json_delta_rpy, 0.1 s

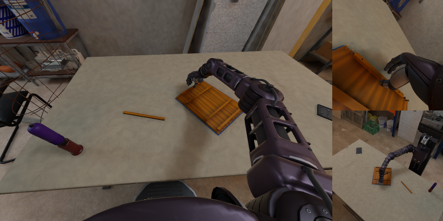R 672 -209 36, 3 -4 -100, 81 59 0, 25, tips 12 21 104, 18 58 105, 3 58 105, -10 58 102, -23 59 92. Base. Head -4 53. Camera 126 -8 509, 61 -5 -79, -8 -100 0

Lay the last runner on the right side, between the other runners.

{"arm": {"position": {"x": 0.1, "y": 0.3, "z": 7.5}, "grip": 0.33}}
